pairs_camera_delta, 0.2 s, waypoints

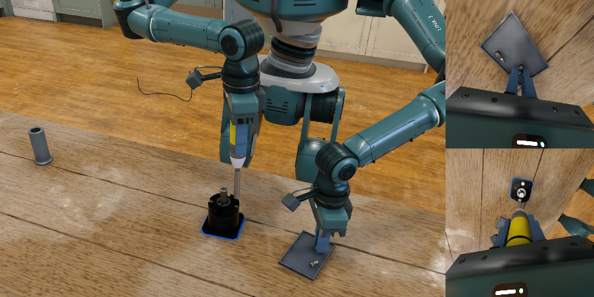R 31 -11 842, 0 84 55, -14 -54 83, 34. L 206 200 896, -1 84 55, -5 -55 84, 9. Base. Camera 676, 1 -84 -55

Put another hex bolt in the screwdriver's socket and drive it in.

R: position x=+0 y=-1 z=+0 rotation rx=-0.2 ry=+0.0 rz=+0.0 grip=-12 | L: position x=+0 y=+3 z=+2 grip=+1 | base forward=+0 left=+0 turn_left=+0.0
